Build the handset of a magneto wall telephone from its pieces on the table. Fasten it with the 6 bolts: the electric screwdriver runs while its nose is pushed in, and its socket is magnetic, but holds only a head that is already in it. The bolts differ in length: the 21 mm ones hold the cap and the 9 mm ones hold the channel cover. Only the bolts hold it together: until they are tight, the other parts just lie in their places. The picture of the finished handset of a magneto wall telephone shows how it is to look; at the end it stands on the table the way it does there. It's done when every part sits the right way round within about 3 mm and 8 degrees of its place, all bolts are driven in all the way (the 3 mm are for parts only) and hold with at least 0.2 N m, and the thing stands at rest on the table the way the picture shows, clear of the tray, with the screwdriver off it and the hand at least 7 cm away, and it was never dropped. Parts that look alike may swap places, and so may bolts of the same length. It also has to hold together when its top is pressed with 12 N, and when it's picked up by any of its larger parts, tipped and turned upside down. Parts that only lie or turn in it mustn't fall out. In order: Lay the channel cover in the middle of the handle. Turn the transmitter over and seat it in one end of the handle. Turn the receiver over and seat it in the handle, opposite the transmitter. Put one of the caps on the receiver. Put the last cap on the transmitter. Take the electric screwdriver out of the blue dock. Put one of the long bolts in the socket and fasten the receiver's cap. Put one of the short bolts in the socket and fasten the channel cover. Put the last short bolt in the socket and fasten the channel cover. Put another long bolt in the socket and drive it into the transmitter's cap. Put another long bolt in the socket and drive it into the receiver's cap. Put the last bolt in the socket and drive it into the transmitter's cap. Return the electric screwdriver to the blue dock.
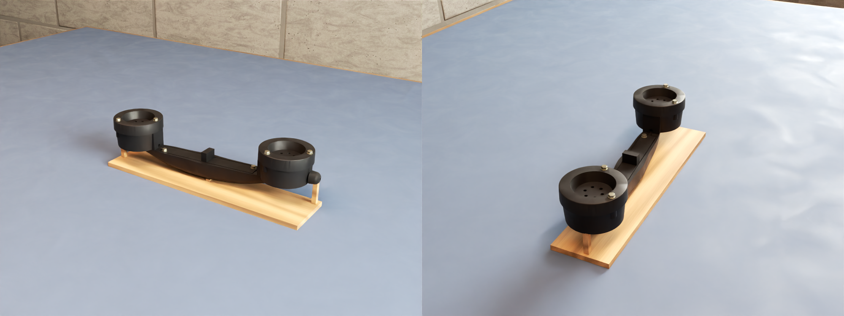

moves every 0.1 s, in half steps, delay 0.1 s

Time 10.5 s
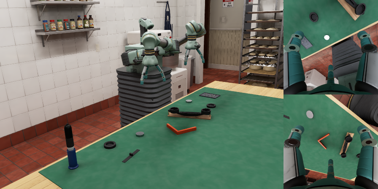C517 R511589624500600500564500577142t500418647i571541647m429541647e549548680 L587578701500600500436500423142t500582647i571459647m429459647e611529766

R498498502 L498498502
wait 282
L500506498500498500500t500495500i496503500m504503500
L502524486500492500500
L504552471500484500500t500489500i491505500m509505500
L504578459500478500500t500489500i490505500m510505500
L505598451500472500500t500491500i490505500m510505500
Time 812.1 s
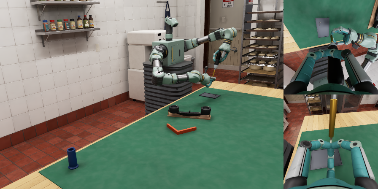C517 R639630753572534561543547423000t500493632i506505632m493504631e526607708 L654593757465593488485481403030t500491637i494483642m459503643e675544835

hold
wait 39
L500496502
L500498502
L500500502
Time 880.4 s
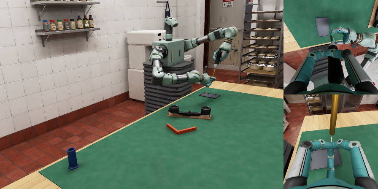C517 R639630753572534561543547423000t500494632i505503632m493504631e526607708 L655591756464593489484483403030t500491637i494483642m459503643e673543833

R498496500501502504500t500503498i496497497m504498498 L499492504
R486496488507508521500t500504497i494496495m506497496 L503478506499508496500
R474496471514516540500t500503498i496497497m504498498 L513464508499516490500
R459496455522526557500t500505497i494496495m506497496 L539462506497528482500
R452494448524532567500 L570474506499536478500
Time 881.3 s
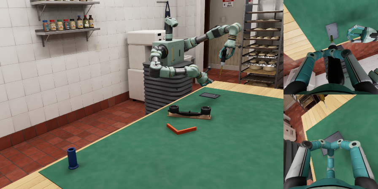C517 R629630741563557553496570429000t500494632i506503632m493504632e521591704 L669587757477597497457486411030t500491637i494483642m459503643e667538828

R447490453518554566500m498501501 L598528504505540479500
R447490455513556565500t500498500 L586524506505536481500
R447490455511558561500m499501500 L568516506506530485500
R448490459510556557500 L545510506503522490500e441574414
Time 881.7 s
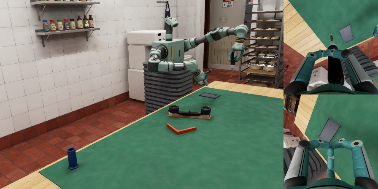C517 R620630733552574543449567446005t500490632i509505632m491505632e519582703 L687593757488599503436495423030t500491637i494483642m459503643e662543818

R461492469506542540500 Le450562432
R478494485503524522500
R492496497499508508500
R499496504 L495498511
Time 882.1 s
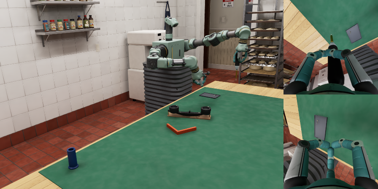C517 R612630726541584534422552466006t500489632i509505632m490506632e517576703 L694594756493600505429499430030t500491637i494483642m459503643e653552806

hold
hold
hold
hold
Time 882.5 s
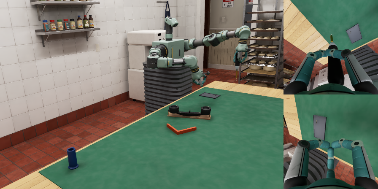C517 R612630726540585534421551466006t500489632i509505632m490506632e518576703 L694594756493600505429499430030t500491637i494483642m459503643e653552806

hold
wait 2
B500499500
B500495500
B500488500
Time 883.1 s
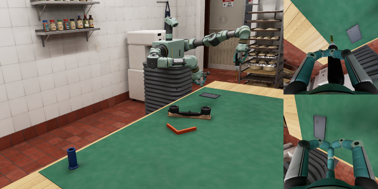C517 R612630726540585534421551466006t500489632i509505632m490506632e518576703 L694594756493600505429499430030t500491637i494483642m459503643e653552806

B500481500
B500474500
B500468500
B500462500
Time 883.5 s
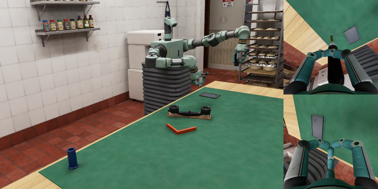C517 R608629721540585533421551466006t500489632i509505632m490506632e513576698 L690594751493600505429498430030t500491637i494483642m459503643e649552801

B500457500
B500452500
B500447500
B500443499
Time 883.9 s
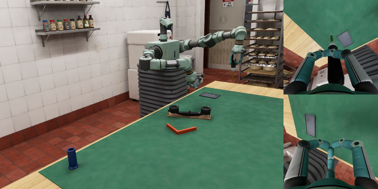C517 R597629708540585534421551466006t500489632i509505632m490506632e502576685 L679594738493600505429499430030t500491637i494483642m459503643e638552788

B500439499
B500436499
B500433500
B500431500
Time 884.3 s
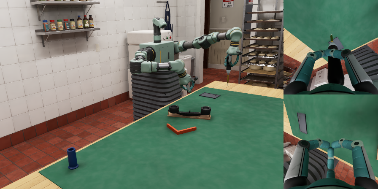C517 R581630690540585534421551466006t500489632i509505632m490506632e487576666 L663594719493600505429499430030t500491637i494483642m459503643e623552770

B500429500
B499428500
B499428500
B500429500
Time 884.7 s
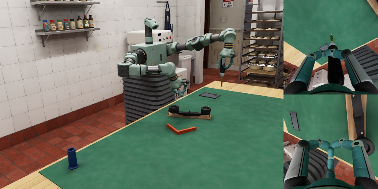C517 R563630668540585534421551466006t500489632i509505632m490506632e468576645 L645594698493600505429499430030t500491637i494483642m459503643e604552748

B500430499
R503498504 B500432499
B500434500
B500437500
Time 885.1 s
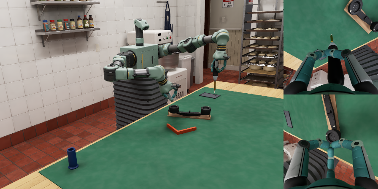C517 R544630646541585534421551466006t500489632i509505632m490506632e450576623 L627594676493600505429499430030t500491637i494483642m459503643e586552727

B500440500
B500444499
B500449500
L496498513 B500454500
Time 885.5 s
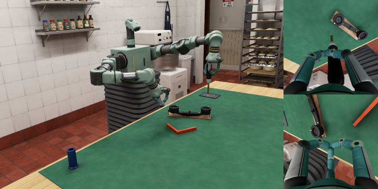C517 R528630628541585534421551467006t500489632i509505632m490506632e434576605 L611594657493600505429499430030t500491637i494483642m459503643e570552708

L496498515500500500500 B500459500
B500465500
B500471500
B500477500
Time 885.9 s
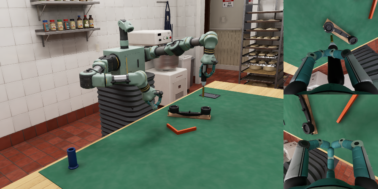C517 R517630615541585534421551467006t500489632i509505632m490506632e423576592 L600594644494600505429499430030t500491637i494483642m459503643e560552695

B500484500
B500491500
hold
hold
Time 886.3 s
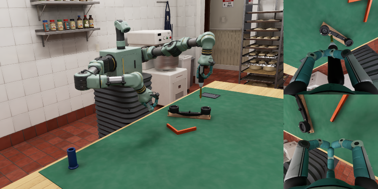C517 R513630609541585534421551467006t500489632i509505632m490506632e419576586 L595594639494600505429499430030t500491637i494483642m459503643e555552690

hold
hold
hold
hold
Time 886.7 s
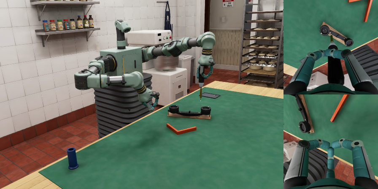C517 R513630610540585533421551466006t500489632i509505632m490506632e419576586 L595594639493600505429499430030t500491637i494483642m459503643e555552690

hold
hold
hold
hold
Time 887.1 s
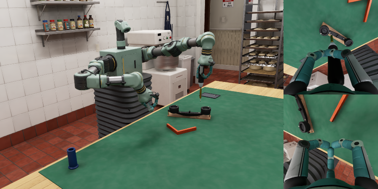C517 R513630609541585534421551467006t500489632i509505632m490506632e418576586 L595594639494600505429499430030t500491637i494483642m459503643e555552689

hold
hold
hold
hold
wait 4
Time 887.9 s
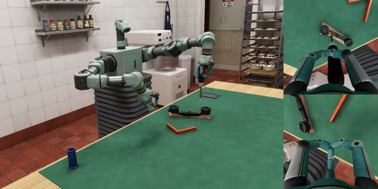C517 R513630609541585534421551467006t500489632i509505632m490506632e418576586 L595594639494600505429499430030t500491637i494483642m459503643e555552690

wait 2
L498506512e521484521
L498514516
L499524520500500500500
L501532524
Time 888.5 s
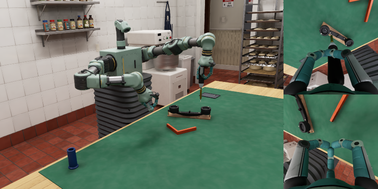C517 R513630609541585534421551467006t500489632i509505632m490506632e418576586 L596596639494600505429499430030t500491637i494483642m459503643e557549692

L504540526
L505538523
L503532520502500500500
L502518514
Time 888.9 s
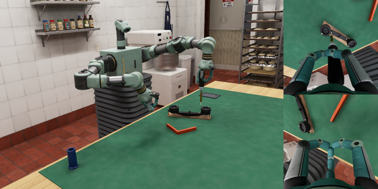C517 R513630609540585534421551466006t500489632i509505632m490506632e418576586 L597603642494600505429499430030t500491637i494483642m459503643e565547701

hold
hold
hold
hold
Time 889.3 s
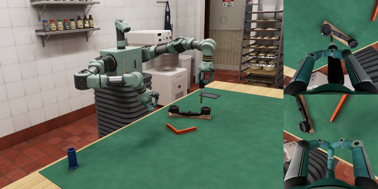C517 R513630609541585534421551467006t500489632i509505632m490506632e418576586 L597605643494600506429500430030t500491637i494483642m459503643e566547702

hold
hold
hold
hold
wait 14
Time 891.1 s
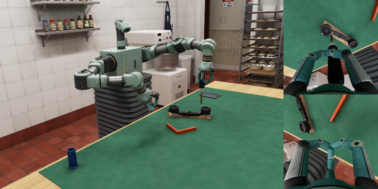C517 R513630609541585534421551466006t500489632i509505632m490506632e418576586 L597605643494600506429500430030t500491637i494483642m459503643e566548702

hold
hold
hold
hold
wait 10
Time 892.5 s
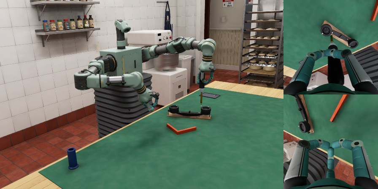C517 R513630609541585534421551467006t500489632i509505632m490506632e418576586 L597605643494600506429500430030t500491637i494483642m459503643e566548702

hold
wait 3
L495500507
L497510505498500498500
L497514505
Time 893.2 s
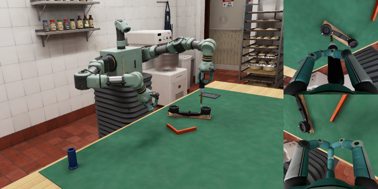C517 R513630609541585534421551467006t500489632i509505632m490506632e418576586 L597605643494600506429500430030t500491637i494483642m459503643e566548702

L497512505
hold
L497498507
hold
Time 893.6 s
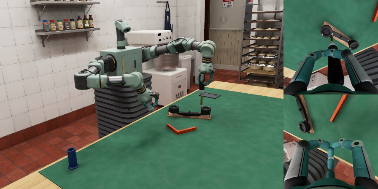C517 R513630609540585534421551467006t500489632i509505632m490506632e418576586 L597607643495600505429500430030t500491637i494483642m459503643e567548703

hold
hold
hold
hold
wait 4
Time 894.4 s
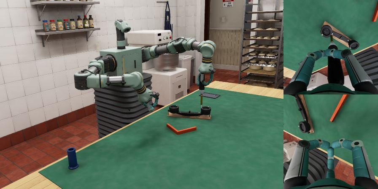C517 R513630609541585534421551467006t500489632i509505632m490506632e418576586 L597607643495600505429500430030t500491637i494483642m459503643e567548703

hold
hold
hold
hold
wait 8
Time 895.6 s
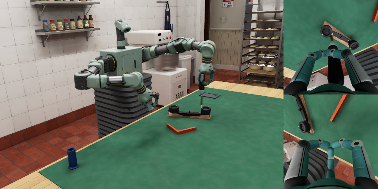C517 R513630609541585534421551467006t500489632i509505632m490506632e418576586 L597607643495600505429500430030t500491637i494483642m459503643e567548703

hold
hold
hold
hold
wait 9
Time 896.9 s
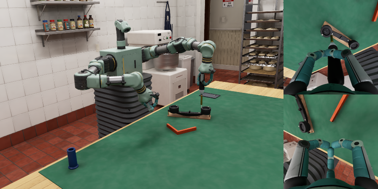C517 R513630609541585534421551467006t500489632i509505632m490506632e418576586 L597607643495600505429500430030t500491637i494483642m459503643e567548703

hold
hold
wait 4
L499496506
L499498506
